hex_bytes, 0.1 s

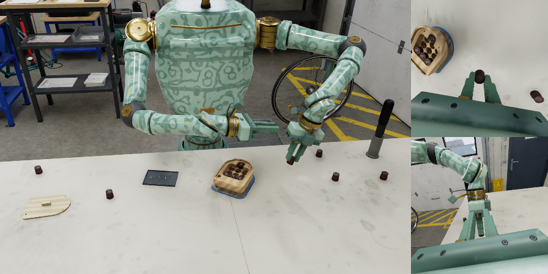R 215 537 915, 98 12 14, 16 -10 -98, 18. L 300 665 937, -27 96 -3, 96 27 11, 20. Camera 756, 0 53 85, 100 0 0

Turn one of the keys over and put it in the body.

80981183F7DE85B85AD5C7EE7B977A97F8177FDDE9
